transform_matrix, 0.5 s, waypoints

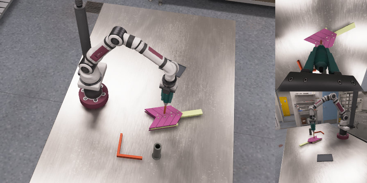R 421 -57 175, 0 0 -100, 98 -19 0, 30. Camera 445 -1022 1514, -11 59 -80, 98 19 1
matrix: 0.192 0.981 -0.003 0.421 0.981 -0.192 -0.004 -0.057 -0.005 -0.002 -1.000 0.175; gripper: 0.030

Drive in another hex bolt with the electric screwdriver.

matrix: 0.192 0.981 -0.003 0.419 0.981 -0.192 -0.004 -0.058 -0.005 -0.002 -1.000 0.169; gripper: 0.000
